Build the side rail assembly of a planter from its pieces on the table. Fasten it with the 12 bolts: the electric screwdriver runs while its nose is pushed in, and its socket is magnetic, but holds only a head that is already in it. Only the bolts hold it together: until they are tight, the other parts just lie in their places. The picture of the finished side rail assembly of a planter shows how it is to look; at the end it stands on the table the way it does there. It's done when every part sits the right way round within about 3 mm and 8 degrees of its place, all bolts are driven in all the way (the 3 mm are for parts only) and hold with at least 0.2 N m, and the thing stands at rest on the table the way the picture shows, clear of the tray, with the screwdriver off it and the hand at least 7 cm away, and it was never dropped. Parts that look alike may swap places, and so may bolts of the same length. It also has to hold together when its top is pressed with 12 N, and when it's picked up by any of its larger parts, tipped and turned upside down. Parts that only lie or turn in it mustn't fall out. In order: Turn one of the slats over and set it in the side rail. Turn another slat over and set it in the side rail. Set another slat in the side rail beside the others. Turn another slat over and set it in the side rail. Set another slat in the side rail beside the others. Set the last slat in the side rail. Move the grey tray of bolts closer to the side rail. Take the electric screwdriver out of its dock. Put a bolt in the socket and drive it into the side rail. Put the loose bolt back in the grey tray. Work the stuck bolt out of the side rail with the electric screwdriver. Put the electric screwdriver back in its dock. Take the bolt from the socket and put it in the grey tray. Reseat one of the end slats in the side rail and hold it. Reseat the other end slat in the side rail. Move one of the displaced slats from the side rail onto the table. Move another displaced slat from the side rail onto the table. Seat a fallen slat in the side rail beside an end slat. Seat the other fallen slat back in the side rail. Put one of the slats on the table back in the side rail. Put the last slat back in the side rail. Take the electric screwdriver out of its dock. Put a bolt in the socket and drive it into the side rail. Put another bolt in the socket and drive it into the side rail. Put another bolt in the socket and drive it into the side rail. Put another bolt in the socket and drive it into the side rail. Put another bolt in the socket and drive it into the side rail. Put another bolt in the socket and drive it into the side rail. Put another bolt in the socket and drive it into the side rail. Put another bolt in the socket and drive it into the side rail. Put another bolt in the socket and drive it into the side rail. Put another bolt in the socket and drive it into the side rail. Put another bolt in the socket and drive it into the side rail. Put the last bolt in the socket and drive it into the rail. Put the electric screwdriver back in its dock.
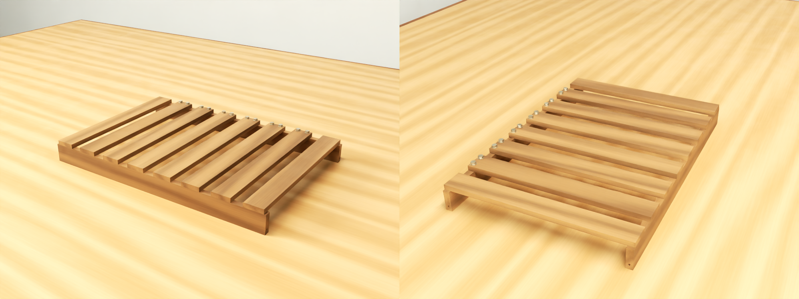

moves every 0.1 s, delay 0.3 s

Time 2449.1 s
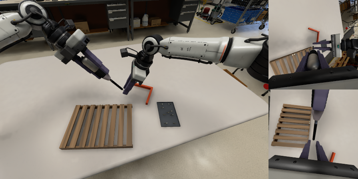C548 R494609346457590501504501600025e582536303 L472582344560580498580440498036e389540286 E501548

R526502492500499491500 L498501497500500505500
R536507488500500485500 L498503495500500511500
R543512484499500480500 L496505492499501516500
R548515481499499476500e495481499 L495507490499501520500
R549517480500499474500 L493507488500500522500
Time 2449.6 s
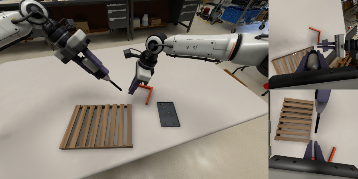C548 R503610344466594501504500600010e585533302 L472582344555583498583445498036e390540286 E501548

R549517480500500473500 L492506488500500523500
R549516481499500473500 L492507489499500522500
R546514482499499475500 L494508491499500518500
R541512482499499478500 L495508493500501513500
R531508486500500483500 L497507496500501507500
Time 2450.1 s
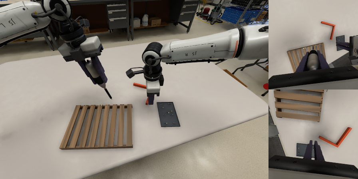C548 R529618333512599500503499600010e583525301 L468587338518598497598482498036e397532293 E501548

R520505491500500489500 L499505498
R510503495499500494500 L500503499499500500500
hold
hold
hold
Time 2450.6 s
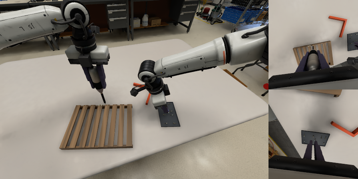C548 R546622326542591500502499600010e577524302 L466591335501600497600499497036e404529296 E501548

hold
hold
hold
hold
hold
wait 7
